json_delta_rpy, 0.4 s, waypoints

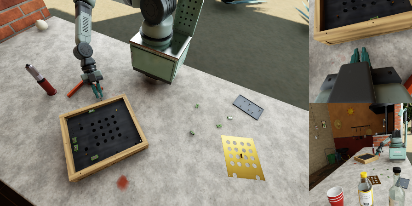R 328 -185 34, 44 55 -71, 78 -62 1, 11. Camera 604 231 644, -51 -19 -84, -44 89 6

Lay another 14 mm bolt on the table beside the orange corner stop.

{"arm": {"position": {"x": -0.9, "y": -1.6, "z": -8.9}, "rotation": {"roll": 5.7, "pitch": -4.6, "yaw": 0.2}}}
